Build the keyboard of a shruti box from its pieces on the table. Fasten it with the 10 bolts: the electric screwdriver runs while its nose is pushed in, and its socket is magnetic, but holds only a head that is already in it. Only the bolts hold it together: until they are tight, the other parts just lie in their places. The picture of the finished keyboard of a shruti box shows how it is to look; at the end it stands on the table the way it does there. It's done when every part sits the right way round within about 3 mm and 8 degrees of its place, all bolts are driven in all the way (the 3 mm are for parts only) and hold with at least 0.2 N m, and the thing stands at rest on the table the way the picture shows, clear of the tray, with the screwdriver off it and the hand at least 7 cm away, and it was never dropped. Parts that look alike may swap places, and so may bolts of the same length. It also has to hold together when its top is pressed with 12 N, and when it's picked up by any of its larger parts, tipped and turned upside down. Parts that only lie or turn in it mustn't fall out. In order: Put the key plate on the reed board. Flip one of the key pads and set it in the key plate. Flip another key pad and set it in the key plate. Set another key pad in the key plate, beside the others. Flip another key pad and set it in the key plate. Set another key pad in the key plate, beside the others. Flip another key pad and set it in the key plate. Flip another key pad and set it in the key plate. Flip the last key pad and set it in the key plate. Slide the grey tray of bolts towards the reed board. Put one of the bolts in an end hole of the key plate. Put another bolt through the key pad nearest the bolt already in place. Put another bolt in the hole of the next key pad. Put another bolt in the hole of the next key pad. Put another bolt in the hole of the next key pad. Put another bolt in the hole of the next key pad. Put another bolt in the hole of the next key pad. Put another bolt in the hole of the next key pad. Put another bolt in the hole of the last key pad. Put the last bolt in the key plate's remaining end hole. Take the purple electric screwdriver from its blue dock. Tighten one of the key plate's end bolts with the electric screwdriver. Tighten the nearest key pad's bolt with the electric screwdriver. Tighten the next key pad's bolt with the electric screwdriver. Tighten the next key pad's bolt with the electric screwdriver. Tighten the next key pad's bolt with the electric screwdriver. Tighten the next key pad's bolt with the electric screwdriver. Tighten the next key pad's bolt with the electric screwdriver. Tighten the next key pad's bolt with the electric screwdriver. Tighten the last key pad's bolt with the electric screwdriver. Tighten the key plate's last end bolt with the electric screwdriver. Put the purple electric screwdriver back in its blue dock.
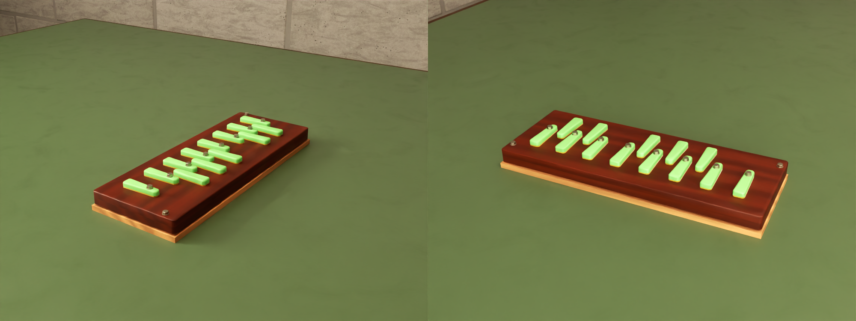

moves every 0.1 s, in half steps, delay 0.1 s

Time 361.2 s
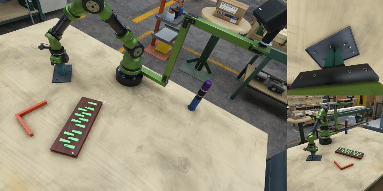C548 R413674431500600500506500600006e465561416

R502486494500488504500
R503480486500472506500
R509478474498456508500
R510478465497442512500
R514482459497434514500e534470532
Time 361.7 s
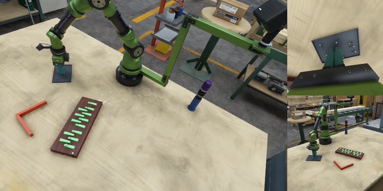C548 R414669427494600498480500598006e470557417

R516484455495432514500
R516482453491432512500
R516484453489430513500
R518488453486430511500
R520488453486430509500
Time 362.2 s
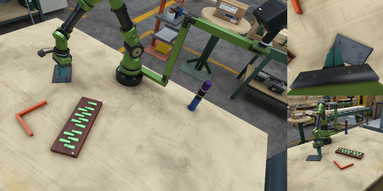C548 R419664413487597482420500560006e478550428

R522488451486430507500
R522490451484430505500
R522490453484430505500
R522492455484430503500
R526496455484430499500
